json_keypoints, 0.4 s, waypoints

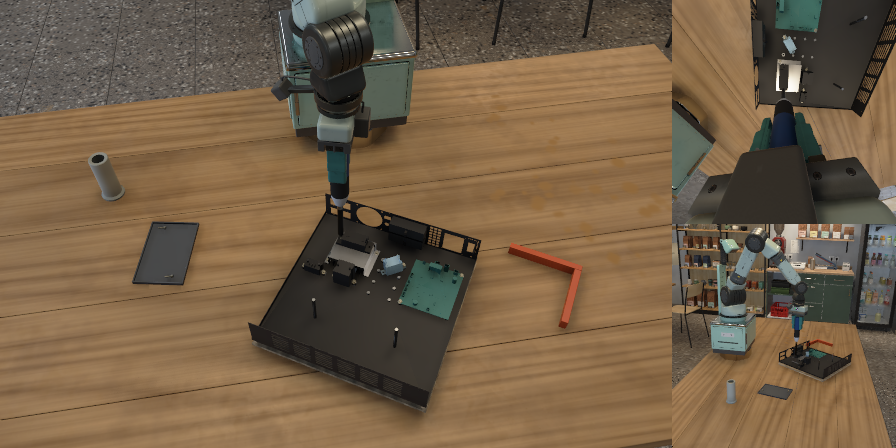R 382 -70 235, 0 -1 -100, 95 -30 0, 32. Camera 1050 -164 892, -64 8 -76, 15 99 -2
{"arm": {"points": [382.4, -69.2, 355.2, 357.4, -62.7, 235.2, 407.1, -78.1, 235.3]}}

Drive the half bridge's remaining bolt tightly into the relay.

{"arm": {"points": [379.5, -73.6, 375.4, 369.3, -71.4, 255.4, 389.2, -78.0, 255.4]}}
